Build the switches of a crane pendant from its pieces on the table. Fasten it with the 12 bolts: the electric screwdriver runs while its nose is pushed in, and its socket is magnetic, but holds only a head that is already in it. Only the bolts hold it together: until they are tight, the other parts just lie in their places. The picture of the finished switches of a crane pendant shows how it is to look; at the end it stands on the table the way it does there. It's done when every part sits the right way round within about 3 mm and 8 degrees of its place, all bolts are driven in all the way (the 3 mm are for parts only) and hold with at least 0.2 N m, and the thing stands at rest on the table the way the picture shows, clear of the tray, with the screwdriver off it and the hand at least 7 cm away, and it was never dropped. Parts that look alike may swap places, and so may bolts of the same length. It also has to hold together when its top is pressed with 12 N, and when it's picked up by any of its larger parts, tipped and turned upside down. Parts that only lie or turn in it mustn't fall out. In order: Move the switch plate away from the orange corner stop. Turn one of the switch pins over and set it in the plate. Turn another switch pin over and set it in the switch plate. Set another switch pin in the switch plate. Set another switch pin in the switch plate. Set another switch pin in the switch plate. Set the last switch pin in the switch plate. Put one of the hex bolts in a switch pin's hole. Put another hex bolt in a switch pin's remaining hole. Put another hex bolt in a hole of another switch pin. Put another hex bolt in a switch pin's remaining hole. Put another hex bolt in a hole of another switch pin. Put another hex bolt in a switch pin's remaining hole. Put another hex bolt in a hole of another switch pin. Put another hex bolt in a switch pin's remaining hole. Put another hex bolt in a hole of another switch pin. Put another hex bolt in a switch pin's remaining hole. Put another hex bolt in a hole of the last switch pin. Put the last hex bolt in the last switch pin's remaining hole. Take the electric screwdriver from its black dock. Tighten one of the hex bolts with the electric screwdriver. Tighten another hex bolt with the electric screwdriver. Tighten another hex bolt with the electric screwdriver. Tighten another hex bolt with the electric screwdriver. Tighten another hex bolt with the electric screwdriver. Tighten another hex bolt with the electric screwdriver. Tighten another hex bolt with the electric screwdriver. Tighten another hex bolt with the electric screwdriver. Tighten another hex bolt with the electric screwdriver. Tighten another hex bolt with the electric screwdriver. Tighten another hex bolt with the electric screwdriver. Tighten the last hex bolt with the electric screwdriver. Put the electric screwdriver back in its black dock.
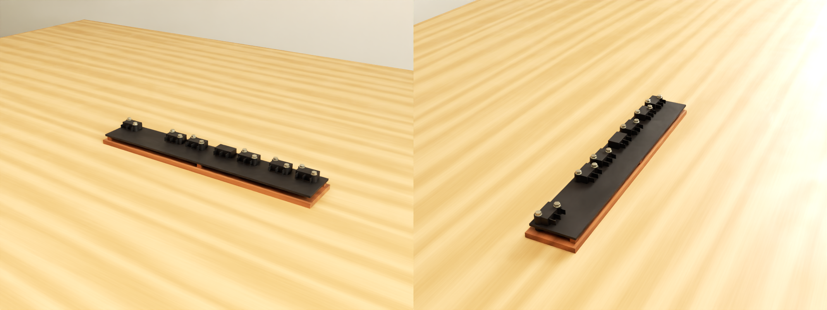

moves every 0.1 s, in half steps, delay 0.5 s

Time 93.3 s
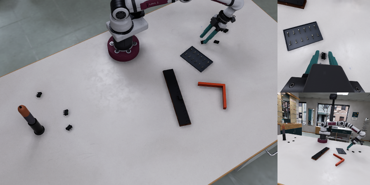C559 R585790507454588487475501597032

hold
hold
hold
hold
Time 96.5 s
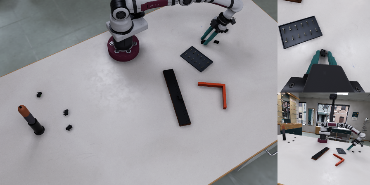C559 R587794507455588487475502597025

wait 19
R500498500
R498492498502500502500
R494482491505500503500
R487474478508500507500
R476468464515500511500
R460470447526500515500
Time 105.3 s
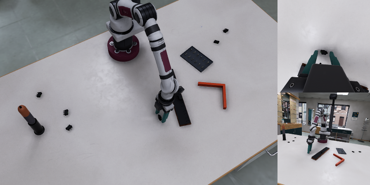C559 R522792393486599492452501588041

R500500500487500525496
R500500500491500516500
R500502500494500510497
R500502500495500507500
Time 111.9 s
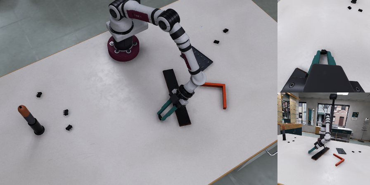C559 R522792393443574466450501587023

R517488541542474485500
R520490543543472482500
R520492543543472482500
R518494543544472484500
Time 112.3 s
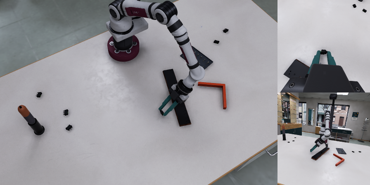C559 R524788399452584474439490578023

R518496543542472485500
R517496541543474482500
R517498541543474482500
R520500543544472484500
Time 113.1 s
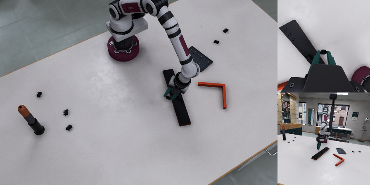C559 R532783417479596519409474531023

R519506541542474485500
R516508537538476486500
R515508531534478486500
R512508526528482488500
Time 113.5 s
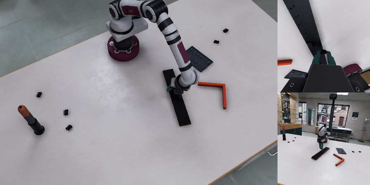C559 R535783425483590541402479506023

R509510521521488491500
R505512513513492495500
R504512507509494496500
R501512504
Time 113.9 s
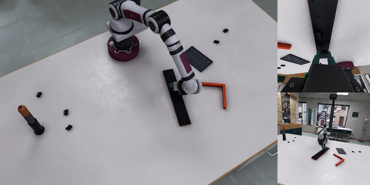C559 R538784432483577561402491483023

R500510502
R500506500500500500500
hold
hold
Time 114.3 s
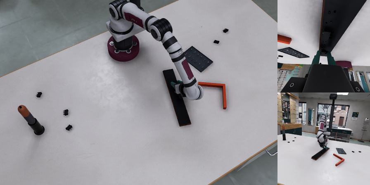C559 R539786434481570569403498475023

hold
hold
hold
hold
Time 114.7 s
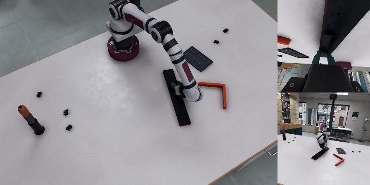C559 R539788435481570569403499475023

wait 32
R500502500
R500504500
R502504500
R500504500
R500504500
hold
R500502500
hold
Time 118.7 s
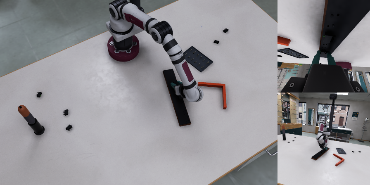C559 R540788434481570569403499475023

hold
hold
hold
hold
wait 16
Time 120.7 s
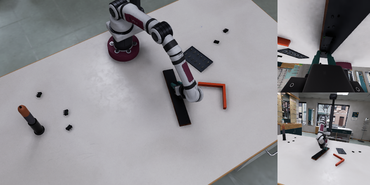C559 R540789435481570569403499475023

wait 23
R500502500500500500509
hold
hold
hold
hold
R500496500
R500486502
R506474509498496498500
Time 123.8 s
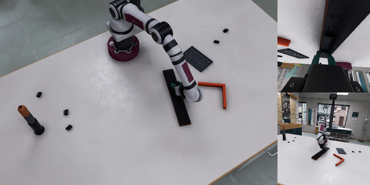C559 R540789435481570569403499475032

R516466519493492495500
R532466534487488488500
R548470549484484483500
R558476561479482480500
R564482570477480478500
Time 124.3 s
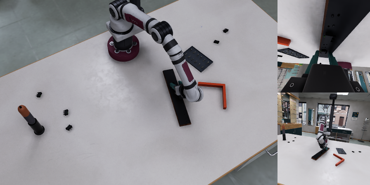C559 R540787435481570569403499475032

R567488571474476477500
R569492573474476475500
R570494575474476475500
R568494577474476475500
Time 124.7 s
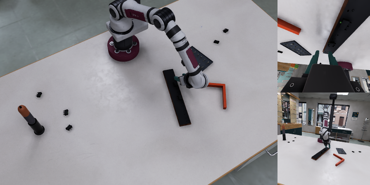C559 R547780443482579559406504465032

R568498577474476473500
R570500577474476473500
R570502577474476475500
R568502577474476475500
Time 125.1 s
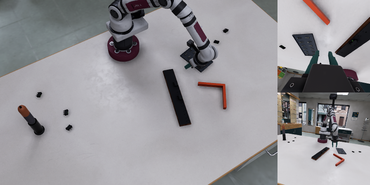C559 R561779459487591540415510448032

R569506579474476473500
R572510578474476473500
R570518575476476475500
R565524572476478475500
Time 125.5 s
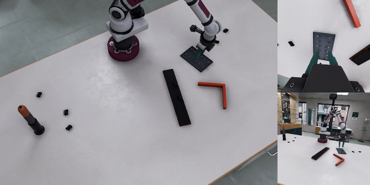C559 R577779477500599516430512430032

R555528562481480478500
R542530550486484483500
R530530534489488486500
R519528522492492492500
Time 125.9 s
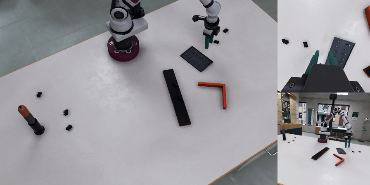C559 R589781490514599500443508418032

R511522514497496495500
R508516507
R504510501500500498500
hold
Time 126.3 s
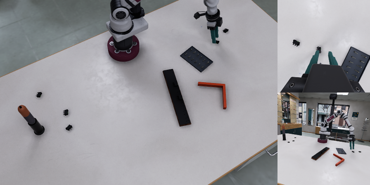C559 R600788502529595488455502411032

hold
hold
hold
hold
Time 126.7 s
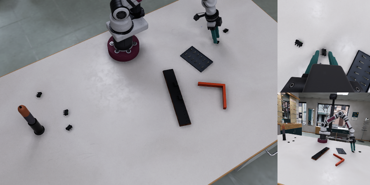C559 R601792504531594487457501410032

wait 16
R500504500
R500508500
R500510500
R500508500
R500506500
R500504500
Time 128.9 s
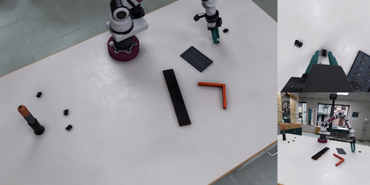C559 R601792504531594486457501410032

R500504500
hold
hold
R500500500500498500497
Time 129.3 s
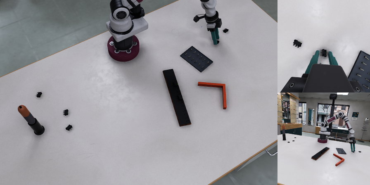C559 R601794504531594486457501410032

R500500500500498500496
R500498500500500500508
R500498500500502500497
hold
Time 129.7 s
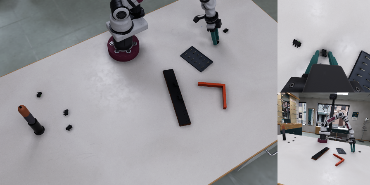C559 R601794504531594486457501410032

hold
R500500500500498500497
hold
R500500500500500500497
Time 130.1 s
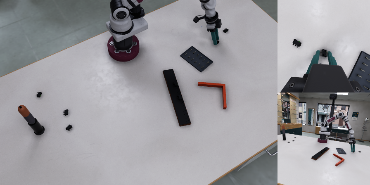C559 R601794504532594487457501410030

hold
hold
hold
hold
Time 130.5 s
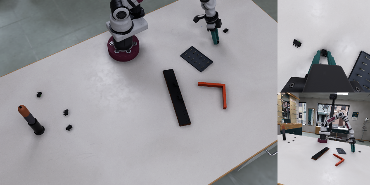C559 R601794504532594487458501409023

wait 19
R497492497
R494482491497498503500
R487470478491494506500
R479466462484490512500
R466468438477484517500
R454474420473480524500
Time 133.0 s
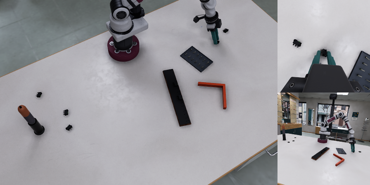C559 R601794504532594487457501410022

R445480408467476528500
R438486403466476530500
R435490402467476536500
R431494402468478540500
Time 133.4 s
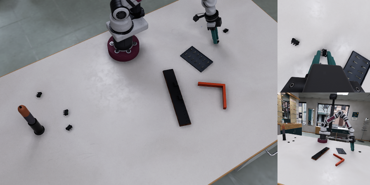C559 R598788498527594481463492407022

R430498403469480544500
R430498403471482547500
R427496401476486550500
R427494401481488551500
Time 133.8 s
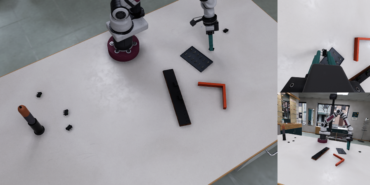C559 R586783478513592464484467407022

R426494404483490553500
R424496404487492552500
R424498404491496553500
R426496406493500553500
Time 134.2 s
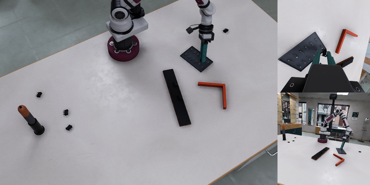C559 R573782458492585448511448415022

R425498410497504550500
R423500412500508547500
R422502415504510546500
R424504416505512542500
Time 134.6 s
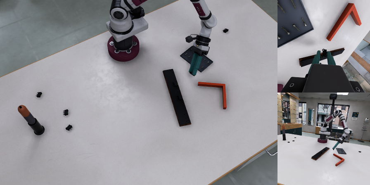C559 R556780436463570439538452421022

R425504420508516537500
R423504421510518535500
R423506421511520530500
R424512423509522525500
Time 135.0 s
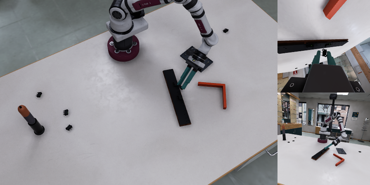C559 R543780419441556442548466419022

R429514430508522519500
R438514440507520513500
R453516453504516507500
R465518463501512504500
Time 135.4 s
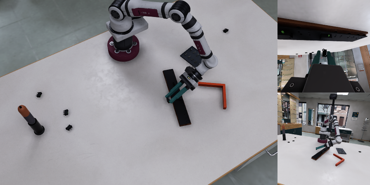C559 R527781402422542455543485411022

R476520475500508502500
R484520483500504502500
R492518490500502500500
R495514495
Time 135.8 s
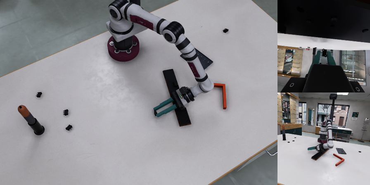C559 R514784388411535471529496404022

R498510498
R500506498
hold
R500502500
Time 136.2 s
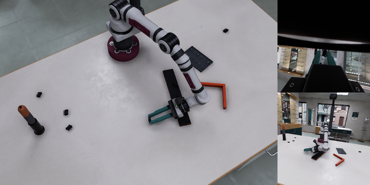C559 R509789383409534477523497403022

R500502500
hold
hold
R500502500500500500519
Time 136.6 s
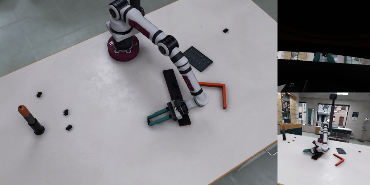C559 R508790383409534477523497403022

hold
hold
hold
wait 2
R500498498501500496500
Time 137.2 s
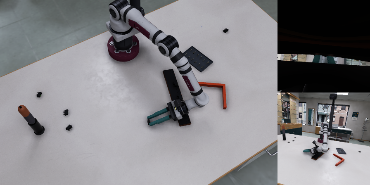C559 R508790383409534477523497403031

R500498498502500489500
R498500498504500481500
R498500500508500472500
R500500500512500461500
R498500500514500452500
